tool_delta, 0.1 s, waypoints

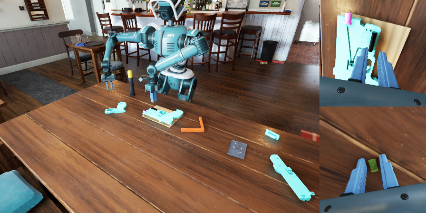R -446 671 1468, 0 100 0, -99 0 -15, 23. L -52 581 1074, 0 100 -1, 59 1 80, 17. Base. Camera 1443, -1 51 86, 100 3 0

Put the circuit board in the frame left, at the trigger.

R500500501500500501496 L500500501 B500500500
